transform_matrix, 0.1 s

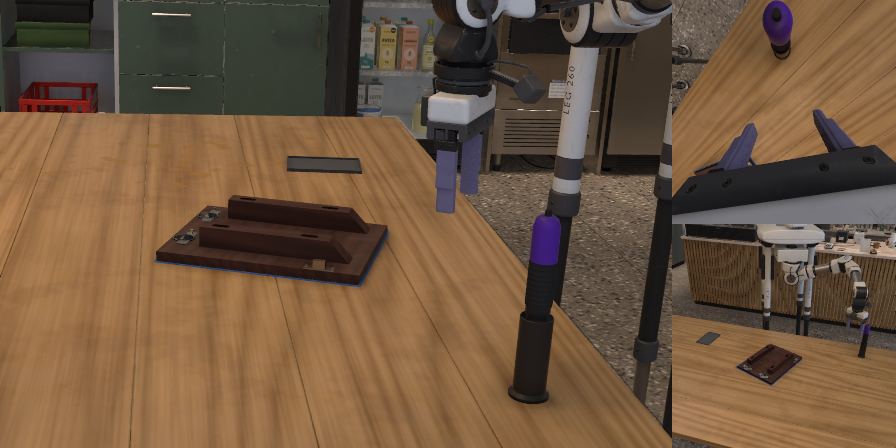R 723 286 225, -2 2 -100, 82 57 0, 78. Base. Camera 1516 1267 591, -51 -80 -31, -85 52 5
matrix: -0.567 0.824 -0.018 0.723 0.823 0.567 0.024 0.286 0.030 -0.001 -1.000 0.225; gripper: 0.078
base: 0.000 0.000 0.000

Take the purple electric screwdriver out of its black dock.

matrix: -0.643 0.766 -0.017 0.701 0.766 0.643 0.011 0.330 0.019 -0.006 -1.000 0.242
